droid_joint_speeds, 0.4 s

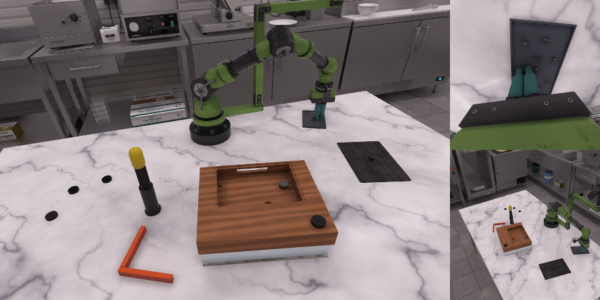R joints -55 55 50 89 -65 69 -70, 19 482 15, -1 0 -100, -19 -98 0, 6. Camera 941 -127 592, -80 16 -58, 23 97 -5

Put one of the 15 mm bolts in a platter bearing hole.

[0.09, -0.25, 0.01, 0.04, 0.19, 0.12, 0.45, 0.96]
